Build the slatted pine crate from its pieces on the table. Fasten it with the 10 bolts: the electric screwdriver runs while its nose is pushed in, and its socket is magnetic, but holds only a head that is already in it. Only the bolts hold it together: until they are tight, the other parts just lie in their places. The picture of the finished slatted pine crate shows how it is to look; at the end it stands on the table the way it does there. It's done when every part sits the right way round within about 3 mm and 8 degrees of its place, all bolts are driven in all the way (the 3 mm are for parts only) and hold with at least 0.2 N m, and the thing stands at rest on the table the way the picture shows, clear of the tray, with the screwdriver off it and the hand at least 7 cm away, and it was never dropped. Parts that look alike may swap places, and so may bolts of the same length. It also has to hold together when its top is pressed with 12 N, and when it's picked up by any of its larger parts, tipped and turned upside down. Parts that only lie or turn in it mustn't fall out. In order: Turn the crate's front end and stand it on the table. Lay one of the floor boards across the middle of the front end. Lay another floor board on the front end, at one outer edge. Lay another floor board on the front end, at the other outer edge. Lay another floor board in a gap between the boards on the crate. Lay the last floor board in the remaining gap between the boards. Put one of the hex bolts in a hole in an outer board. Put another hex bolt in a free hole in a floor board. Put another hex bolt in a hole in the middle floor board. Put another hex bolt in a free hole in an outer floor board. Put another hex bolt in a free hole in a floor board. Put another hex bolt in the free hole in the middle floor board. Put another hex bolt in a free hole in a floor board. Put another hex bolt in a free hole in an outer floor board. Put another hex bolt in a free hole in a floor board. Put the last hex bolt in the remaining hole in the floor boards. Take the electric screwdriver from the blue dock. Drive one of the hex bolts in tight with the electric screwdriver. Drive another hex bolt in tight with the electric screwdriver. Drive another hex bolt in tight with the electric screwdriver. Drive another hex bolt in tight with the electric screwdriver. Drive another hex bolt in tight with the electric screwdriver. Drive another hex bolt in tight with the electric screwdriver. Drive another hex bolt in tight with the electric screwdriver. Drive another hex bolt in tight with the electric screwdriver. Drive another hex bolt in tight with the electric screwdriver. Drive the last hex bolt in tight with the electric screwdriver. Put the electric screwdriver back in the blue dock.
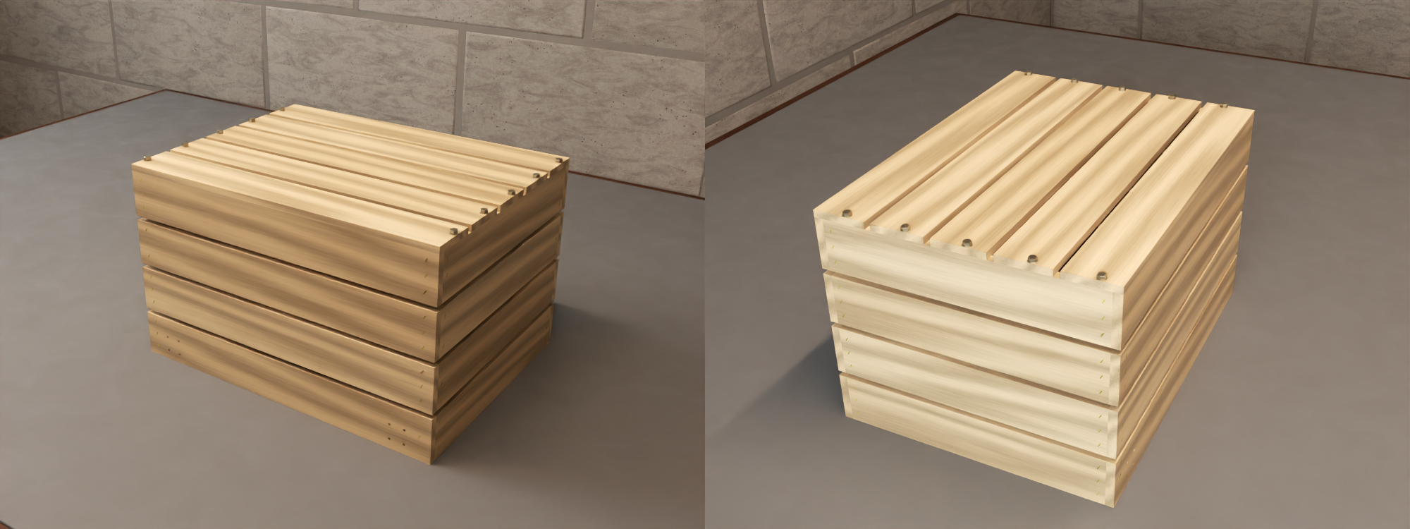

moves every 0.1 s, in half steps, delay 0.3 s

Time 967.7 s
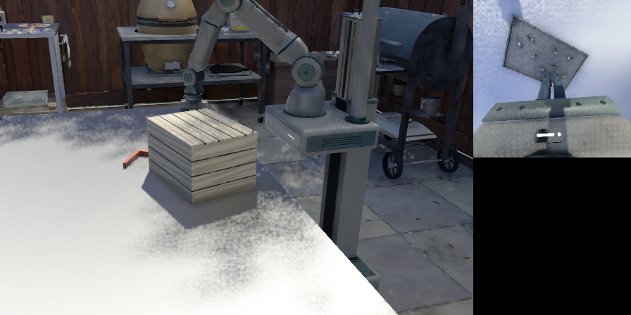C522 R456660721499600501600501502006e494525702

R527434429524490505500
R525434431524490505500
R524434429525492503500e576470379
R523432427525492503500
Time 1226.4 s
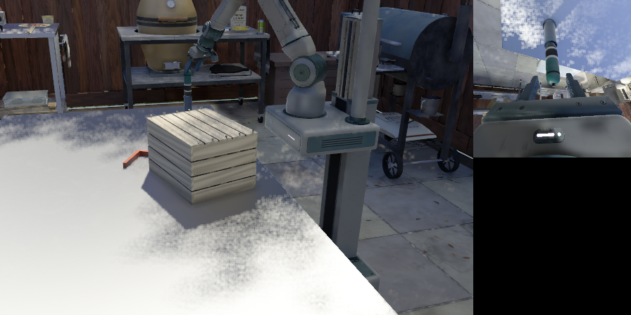C522 R445613787456582537435500424056e517509714

R489518508
R495512506
R496508505
hold
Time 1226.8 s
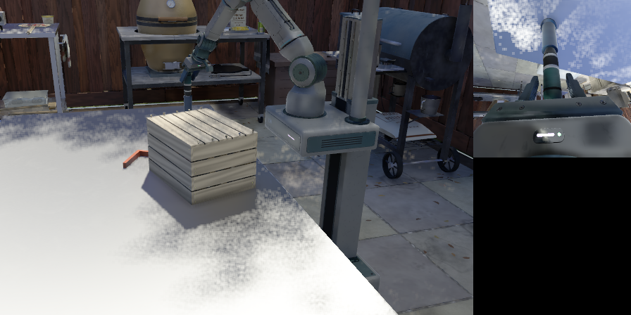C522 R440623791457582538434500425056e511517721

hold
R500500500500500500460
R500500500500500500460
R500500500500500500462
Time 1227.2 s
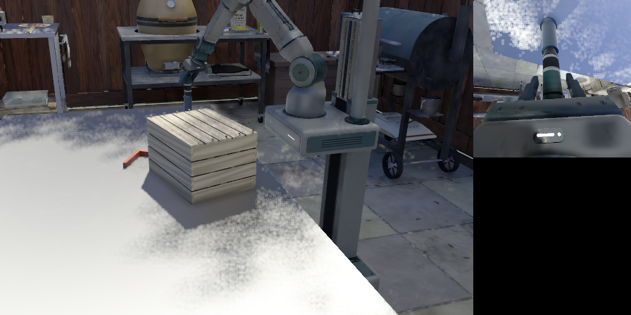C522 R439625792457582538434500425056e510518722

hold
hold
hold
hold
hold
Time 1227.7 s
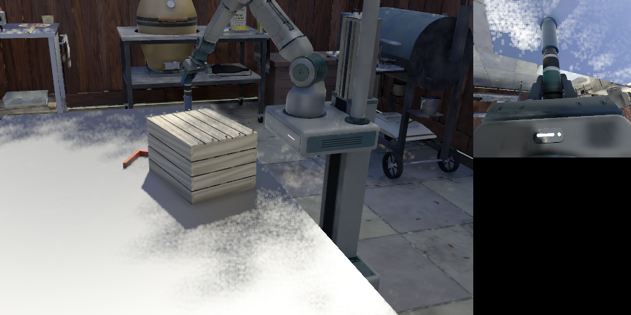C522 R439625792457582538434500425034e510518722

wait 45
R500498500
R500490500
R500474500
R500448500
R500424497
R502406499
R501400502
R500402500e513476457
